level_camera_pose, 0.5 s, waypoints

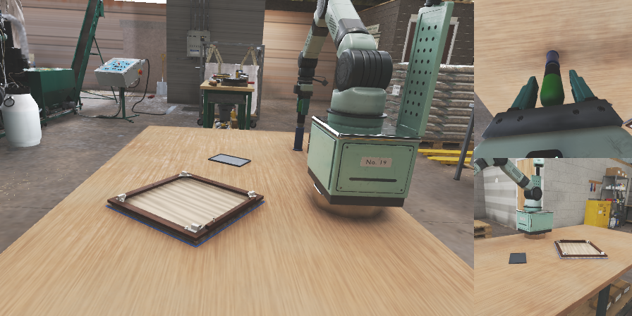R 310 211 1486, 0 100 0, 12 0 -99, 62. Camera 396, 2 29 96, 100 -5 0
R577553621500600500512500401062

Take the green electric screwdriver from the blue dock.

R578557621500600500512500401022
